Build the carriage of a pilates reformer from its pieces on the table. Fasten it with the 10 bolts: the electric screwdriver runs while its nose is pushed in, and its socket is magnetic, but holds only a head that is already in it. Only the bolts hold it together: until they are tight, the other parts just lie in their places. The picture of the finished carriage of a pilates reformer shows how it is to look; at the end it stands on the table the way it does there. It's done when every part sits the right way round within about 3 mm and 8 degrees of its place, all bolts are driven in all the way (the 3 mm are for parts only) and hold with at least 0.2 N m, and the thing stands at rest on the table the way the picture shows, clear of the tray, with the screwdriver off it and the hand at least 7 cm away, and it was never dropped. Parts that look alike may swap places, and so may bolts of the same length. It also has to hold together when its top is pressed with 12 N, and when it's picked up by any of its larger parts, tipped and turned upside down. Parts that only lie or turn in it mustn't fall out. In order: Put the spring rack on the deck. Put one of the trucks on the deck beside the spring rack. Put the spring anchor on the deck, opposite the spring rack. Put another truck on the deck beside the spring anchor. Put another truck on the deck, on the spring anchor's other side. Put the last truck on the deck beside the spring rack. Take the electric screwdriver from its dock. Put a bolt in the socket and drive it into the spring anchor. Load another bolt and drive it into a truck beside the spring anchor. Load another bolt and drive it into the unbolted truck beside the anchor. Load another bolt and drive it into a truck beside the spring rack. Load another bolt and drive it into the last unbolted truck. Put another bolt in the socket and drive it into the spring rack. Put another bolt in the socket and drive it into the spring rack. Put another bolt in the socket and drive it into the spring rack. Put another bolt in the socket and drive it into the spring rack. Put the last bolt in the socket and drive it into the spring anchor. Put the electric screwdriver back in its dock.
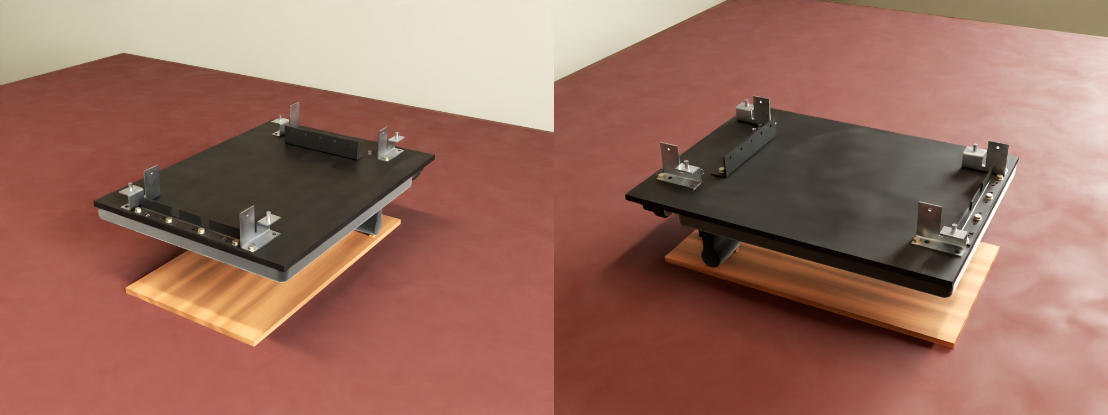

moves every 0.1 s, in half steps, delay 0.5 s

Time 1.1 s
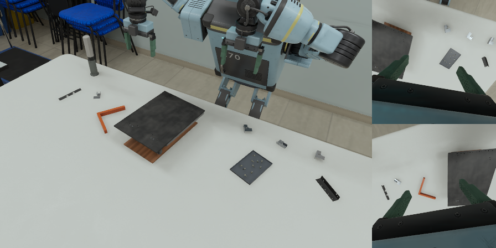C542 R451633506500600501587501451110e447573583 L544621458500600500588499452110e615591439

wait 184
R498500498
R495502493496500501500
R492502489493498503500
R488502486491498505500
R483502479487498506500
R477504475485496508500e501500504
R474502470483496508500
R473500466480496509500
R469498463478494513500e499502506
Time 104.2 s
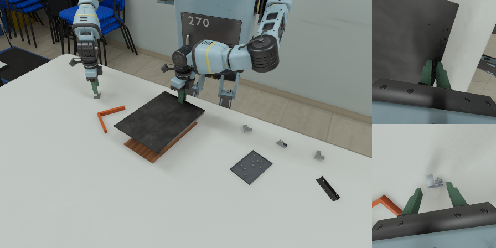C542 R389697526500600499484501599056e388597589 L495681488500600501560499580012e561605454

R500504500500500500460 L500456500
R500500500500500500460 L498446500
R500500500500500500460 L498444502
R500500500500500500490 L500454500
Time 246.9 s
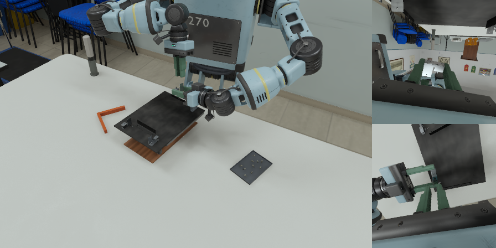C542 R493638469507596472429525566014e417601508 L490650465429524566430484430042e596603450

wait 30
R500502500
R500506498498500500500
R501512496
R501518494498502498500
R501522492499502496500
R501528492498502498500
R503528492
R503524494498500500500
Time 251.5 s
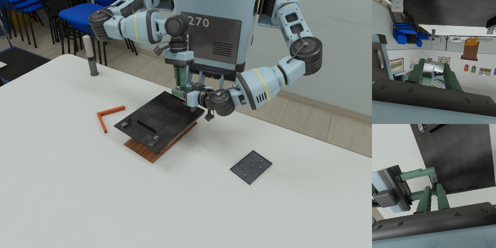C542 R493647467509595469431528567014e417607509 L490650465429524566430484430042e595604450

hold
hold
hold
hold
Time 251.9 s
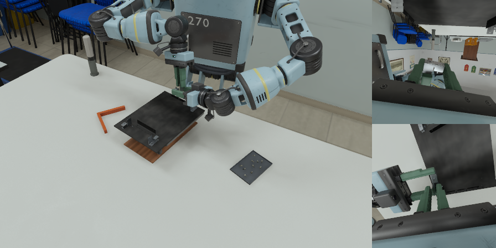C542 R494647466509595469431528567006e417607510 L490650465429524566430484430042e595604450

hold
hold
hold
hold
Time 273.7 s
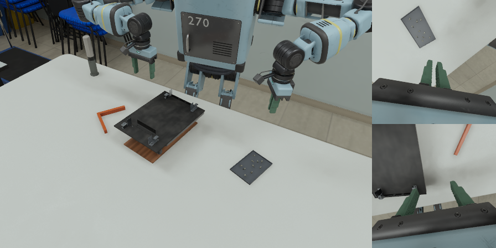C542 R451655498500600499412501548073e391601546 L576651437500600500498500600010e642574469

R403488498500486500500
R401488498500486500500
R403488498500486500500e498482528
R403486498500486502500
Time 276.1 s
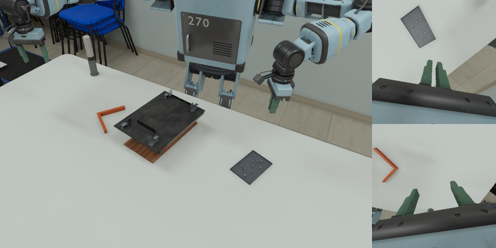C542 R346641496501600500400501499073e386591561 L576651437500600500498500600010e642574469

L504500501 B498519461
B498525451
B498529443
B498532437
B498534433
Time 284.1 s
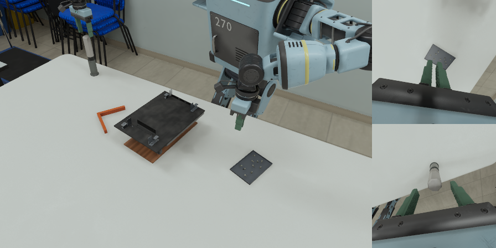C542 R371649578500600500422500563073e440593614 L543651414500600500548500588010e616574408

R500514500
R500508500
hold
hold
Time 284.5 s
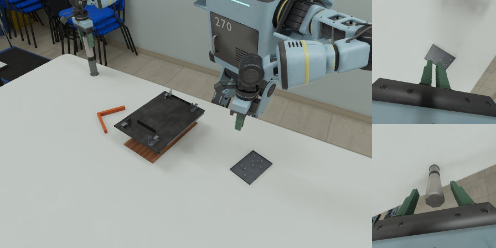C542 R371662578500600500426500567073e440598612 L543651414500600500548500588010e616574408

R500500500500500500460
R500500500500500500460
R500500500500500500460
R500500500500500500460
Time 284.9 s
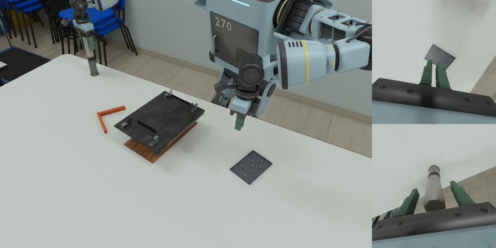C542 R371665578500600500426500567073e440599612 L543651414500600500548500588010e616574408

R500500500500500500460
hold
hold
hold
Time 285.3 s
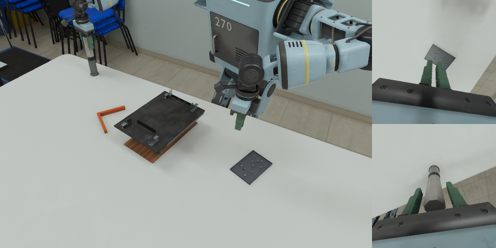C542 R371665578500600500426500567048e440599612 L543651414500600500548500588010e616574408

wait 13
R502496498
R502492498
R502476500
R502458502
R500438502
R500424498
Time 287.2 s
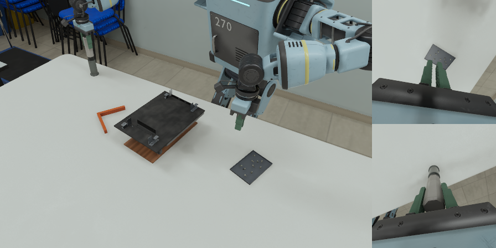C542 R371665578500600500426500567034e440599612 L543651414500600500548500588010e616574408

R501418496
R498420498
R500420498
R505418495500498500500
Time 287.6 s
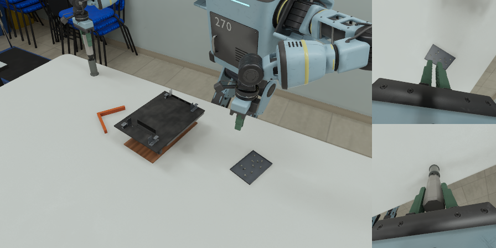C542 R371660578500600500426500567034e440598613 L543651414500600500548500588010e616574408

R514428484500494500500
R529446468500490500500
R543466452500486500500
R555482437500482500500
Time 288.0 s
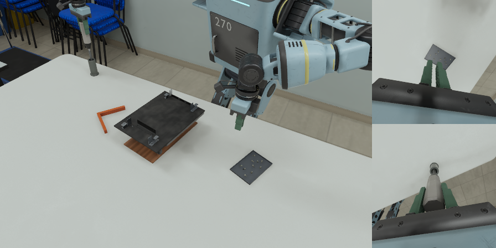C542 R371644578500600500426500567034e440592613 L543651414500600500548500588010e616574408

R564494432500480500500
R568496433498478500500e501498504
R568494431498478498500
R567494431500478498500
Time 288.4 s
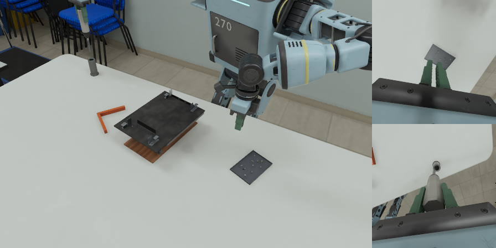C542 R374629574500600500423500564034e439588613 L543651414500600500548500588010e616574408

R567496427500478500500
R572494423500478500500
R569494429500480500500
R560496436500480498500
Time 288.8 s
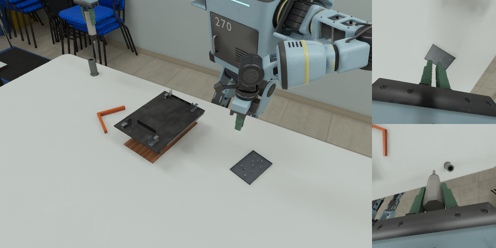C542 R388627560500600500414500552034e440588615 L543651414500600500548500588010e616574408

R559496438498480498500e489496464
R564498432498480500500
R567496429500480500500
R567492429500478500500
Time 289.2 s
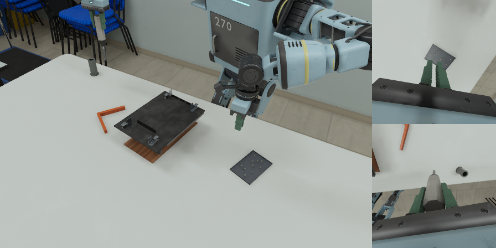C542 R403626544500600500407500537034e438589610 L543651414501600500548500588010e616574408

R565494428500478500500
R565496426500478500500e495494435
R567496427500478500500e497478435
R567496429500478500500
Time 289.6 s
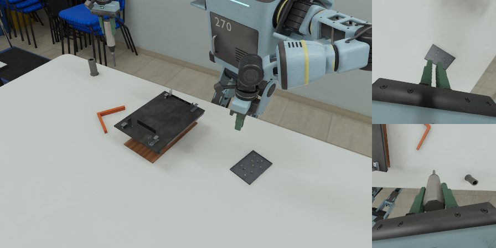C542 R416626530500600499402500522034e436589602 L543651414501600500548500588010e616575408

R567496431500478500500
R568492431498480500500e508490428
R568490431498478500500
R567492431500478500500
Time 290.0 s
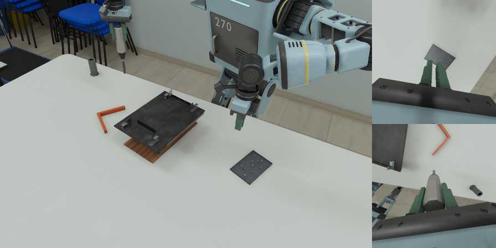C542 R431625513500600500400500505034e434589588 L543651414500600500548500588010e616574408

R562496434500480500500e519484426
R557492438500482500500e522470434
R557490438500482500500
R562494434500480500500
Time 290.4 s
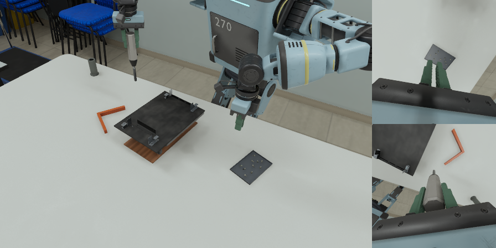C542 R446624498500600500401500489034e435586572 L543651414500600500548500588010e616574408

R564498432500478500500
R562498436498480500500
R550496449498484500500
R531498466500490500500
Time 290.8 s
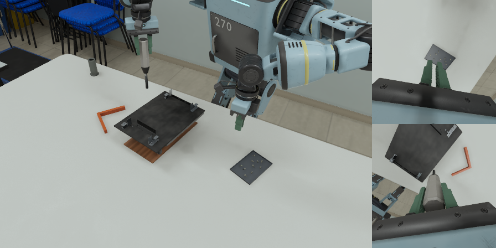C542 R459623483500600500404500474034e439582556 L543651414501600500548500588010e616574408

R517498482500494500500
R505498493
hold
hold
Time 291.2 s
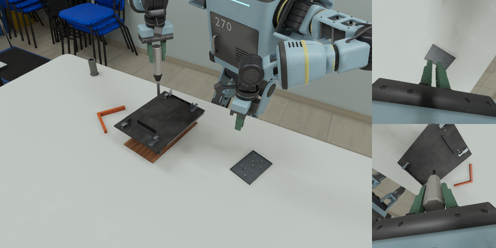C542 R473623468500600500409500459034e447580540 L543651414500600500548500588010e616574408

hold
hold
B499503502
B498508505
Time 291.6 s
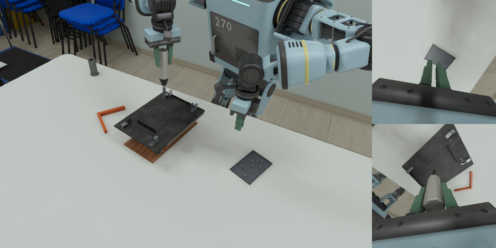C542 R477623463500600500411500454034e451580534 L543651414500600500548500588010e616574408

B496515509
B495522513
B493526517
B492530519
B492532520
B491534521
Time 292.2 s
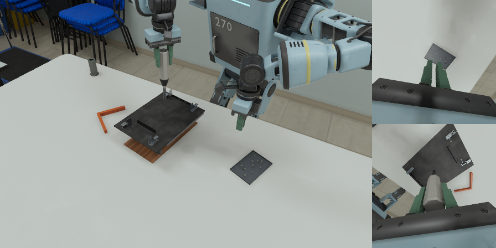C542 R478623462501600500411501453034e452580533 L545651413501600500548500588010e618574408

B491534521
B492532521
B492529519
B493526516
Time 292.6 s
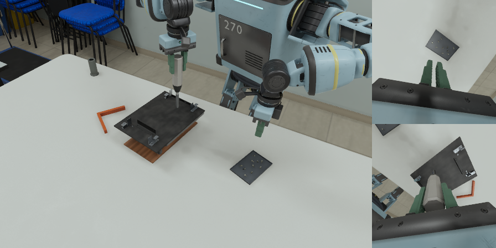C542 R492623451501600500414501449034e462580521 L561651406501600500543500590010e634574404

B495521513
B496515510
R498498502 B498509506
hold
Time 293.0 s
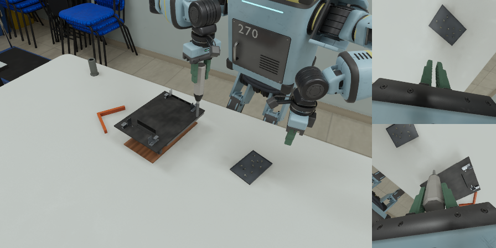C542 R511623438500600500417500444034e476580506 L583651397500600500537500593010e656574400

hold
hold
hold
hold
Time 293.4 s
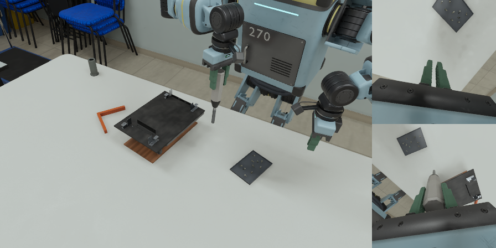C542 R524623431500600500420500440034e486580497 L597651392500600500533500594010e670574399

hold
hold
hold
hold
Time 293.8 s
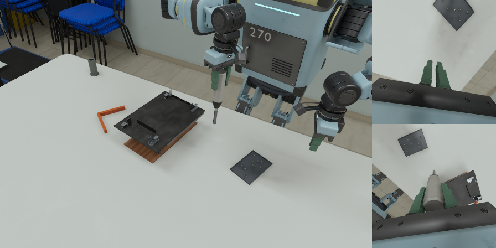C542 R524623430501600500420501440034e487580496 L597651392500600500533500594010e671574399

hold
hold
hold
hold
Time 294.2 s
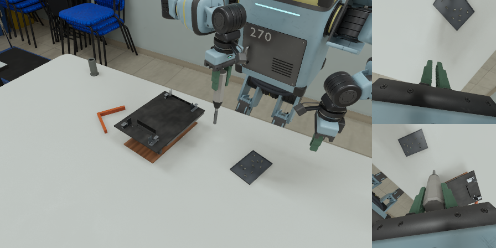C542 R525623430500600500420500440034e487580496 L598651392500600500533500594010e671574399

L497502504
R499498504 L491510509
R501498506 L482518516500498500500
L473528522500496500500
R500498500 L463538531500496500500
L452550540500494500500
L443558546500494502500
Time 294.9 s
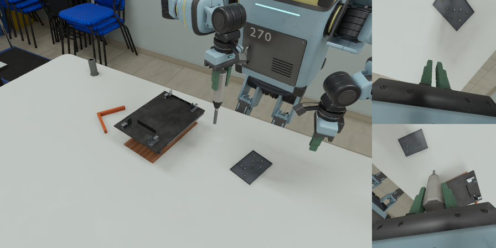C542 R525623430500600500420500440034e487580496 L597651393500600500533500594010e671574399

L440564550500494502500e415520486
L445560549500494502500
L452548540500494502500
L465536531
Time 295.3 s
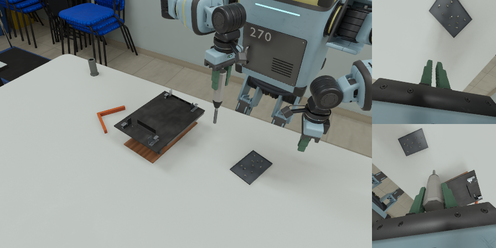C542 R525623431500600500420500440034e486580497 L591659398501600500530500595010e663575396

L475524523500498500500
L484516514
L491506507
hold
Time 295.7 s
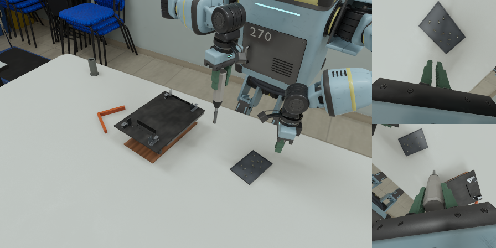C542 R525623431500600500420500440034e486580497 L578672409500600500526500597010e646580393

hold
hold
hold
hold
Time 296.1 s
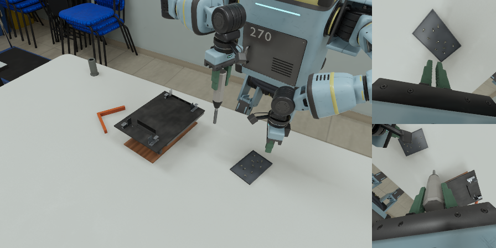C542 R525623431500600500420500440034e486580497 L573677413500600500524500597010e637584393

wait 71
L498502500500500500503
L494506497498504500503
L485516492497512495496
L475530480497522492500
L466540473495528489500
L466542471494530487500
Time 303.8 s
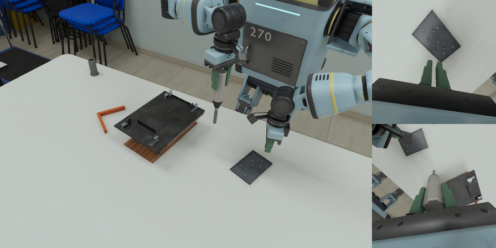C542 R525623431500600500420500440034e486580497 L573677413500600500524500597010e636584393

L469542475495526489500e439520514
L473542480497520493500
L476544482499512496500
L481542489498506498500
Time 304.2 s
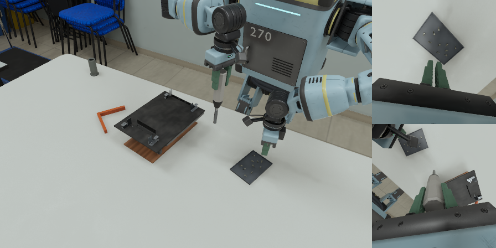C542 R525623431500600500420500440034e486580497 L569680411503600498533501594007e631586394

L487534494
L492522497
L496512497
hold
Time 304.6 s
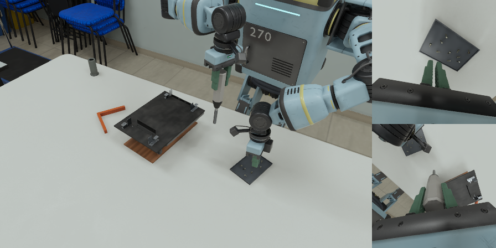C542 R525623431500600500420500440034e486580497 L562690405511599494551500586007e618591396

hold
L500500502
hold
hold
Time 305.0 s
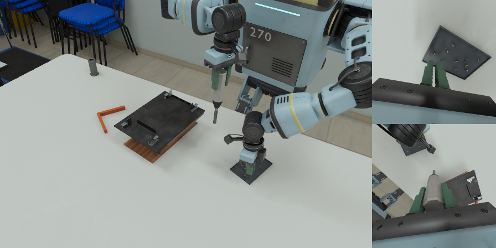C542 R525623431500600500420500440034e486580497 L559697404512599493553500585007e614597398

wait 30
L500500500500500500503
L500504500
L500508500
L500512500
L498516500
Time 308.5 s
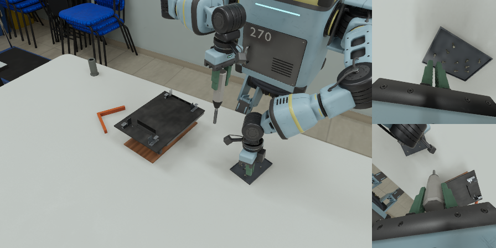C542 R525623431500600500420500440034e486580497 L559698404511599493553500585007e613597398

L498518500500498500500
L500516498
L500514500
L500512500
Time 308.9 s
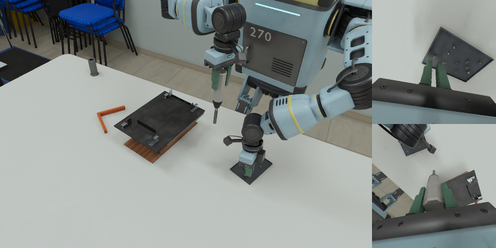C542 R525623431500600500420500440034e486580497 L559699404512599493553500585010e613598399

L500508500
L500504500
L500504502500500500490
hold
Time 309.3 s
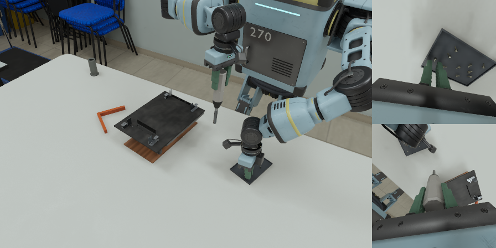C542 R525623431500600500420500440034e486580497 L559703403512599493552500585010e612601399

hold
hold
hold
hold
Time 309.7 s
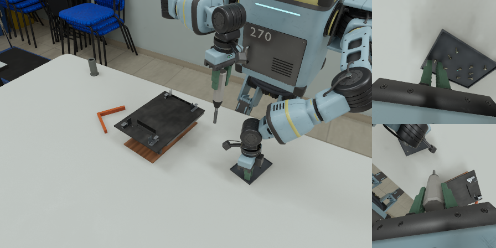C542 R525623431500600500420500440034e486580497 L559704403512599493552500585010e612602400

hold
hold
hold
hold
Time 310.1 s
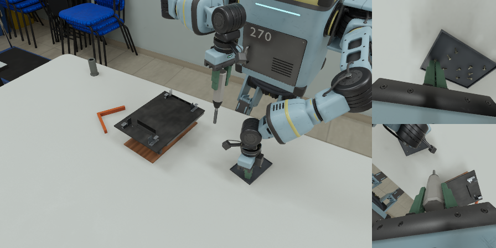C542 R525623431500600500420500440034e486580497 L559704404512599493552500585001e612602400

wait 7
L500502498
L500498498
L500488500
L500472502
L497460504505502505500
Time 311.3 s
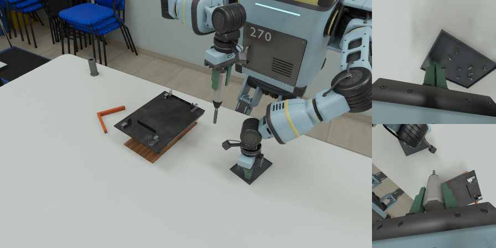C542 R525623431500600500420500440034e486580497 L559704404512599493552500585002e612602400

L488452510515506510500
L477450517527510520500
L464452527542514532500
L453456532552516544500
L447456533555518552500
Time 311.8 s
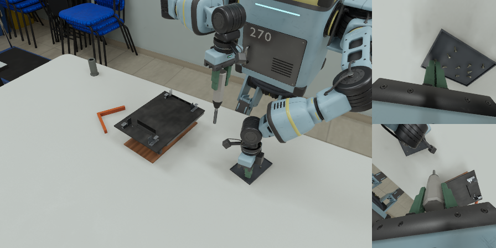C542 R525623431500600500420500440034e486580497 L559701404512599493552500585002e612600399

L445454532555518556500
L447450533556518561500
L447448533552514562500
L449450533546510557500
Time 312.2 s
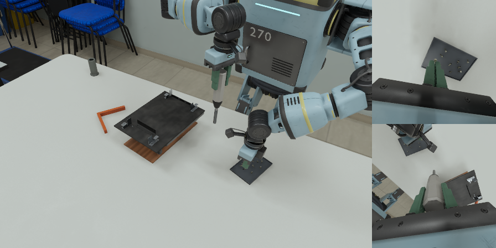C542 R525623431500600500420500440034e486580497 L554690407497599512559492580002e622597396

L452452536540508548500
L459462534527506536500e483542520
L467474532517504523500
L478486525
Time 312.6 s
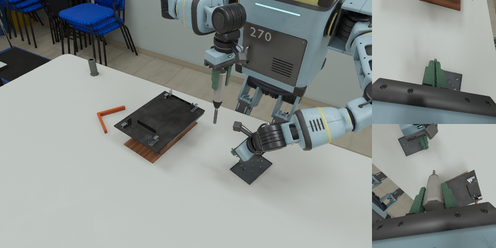C542 R525623431500600500420500440034e486580497 L542680414464577553574489566002e632610396

L488496516
hold
hold
hold
